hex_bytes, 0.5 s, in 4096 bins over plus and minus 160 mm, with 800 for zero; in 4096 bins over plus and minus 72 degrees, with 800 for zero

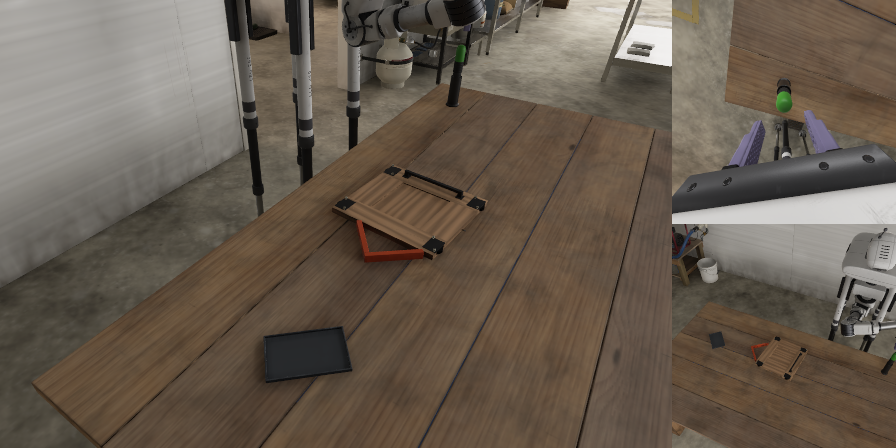R 442 388 1645, 0 100 0, -6 0 -100, 56. Base. Camera 672, 0 60 80, 100 0 0

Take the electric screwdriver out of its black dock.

804808BBA800800800922800800800
